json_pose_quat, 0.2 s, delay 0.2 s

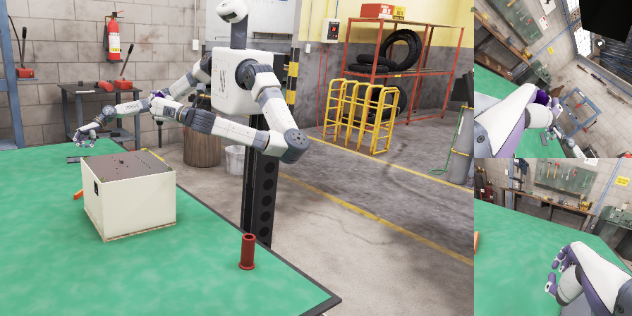R 678 -299 87, 22 45 -87, 95 9 29, 1, tips 18 35 107, 18 59 108, 6 43 74, -10 40 66, -22 39 60. L 483 233 415, -1 -100 9, -99 -1 -14, 0, tips 35 -64 102, 20 -38 67, 5 -37 67, -9 -33 63, -22 -31 60. Base. Camera 844 1512 655, -45 -83 -32, -89 46 5
{"right": {"position": [0.678, -0.299, 0.087], "rotation": [0.063, -0.625, -0.737, -0.250], "gripper": 0.001, "thumb": [0.018, 0.035, 0.107], "index": [0.018, 0.059, 0.108], "middle": [0.006, 0.043, 0.074], "ring": [-0.010, 0.040, 0.066], "little": [-0.022, 0.039, 0.060]}, "left": {"position": [0.483, 0.233, 0.415], "rotation": [0.485, 0.442, -0.512, 0.555], "gripper": 0.000, "thumb": [0.035, -0.064, 0.102], "index": [0.020, -0.038, 0.067], "middle": [0.005, -0.037, 0.067], "ring": [-0.009, -0.033, 0.063], "little": [-0.022, -0.031, 0.060]}, "base": [0.000, 0.000, 0.000]}

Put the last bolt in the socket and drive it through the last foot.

{"right": {"position": [0.696, -0.335, 0.056], "rotation": [-0.023, -0.683, -0.717, -0.137], "middle": [0.006, 0.044, 0.074], "ring": [-0.010, 0.040, 0.065], "little": [-0.022, 0.039, 0.059]}, "left": {"rotation": [0.483, 0.444, -0.513, 0.553], "thumb": [0.034, -0.065, 0.102], "index": [0.020, -0.045, 0.058], "middle": [0.005, -0.047, 0.059], "ring": [-0.011, -0.044, 0.054], "little": [-0.023, -0.040, 0.048]}}
